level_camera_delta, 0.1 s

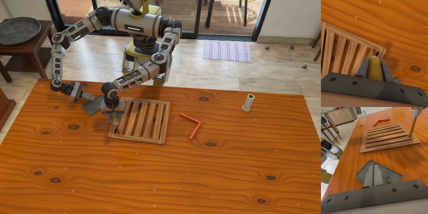R -400 1108 992, 88 47 -6, -7 -1 -100, 2. L -229 1033 780, 0 100 -4, -100 0 -2, 31. Base. Camera 1171, 0 77 64, 100 0 0

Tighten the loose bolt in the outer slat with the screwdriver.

R500500500500500500499 L504502513486500502490
